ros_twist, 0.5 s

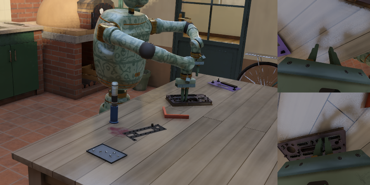R 515 -35 44, 0 0 -100, -70 -72 0, 9. L 426 286 111, 0 1 -100, -70 -72 0, 34. Base. Camera 1328 -1839 692, -51 81 -30, 84 54 5

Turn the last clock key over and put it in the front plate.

right_twist: {linear: {x: 0.001, y: 0.002, z: 0.070}, angular: {x: 0.00, y: 0.00, z: 0.00}}
right_gripper: {position: 0.033}
left_twist: {linear: {x: 0.000, y: 0.000, z: 0.000}, angular: {x: 0.00, y: 0.00, z: 0.00}}
left_gripper: {position: 0.034}
cmd_vel: {linear: {x: 0.000, y: 0.000}, angular: {z: 0.000}}
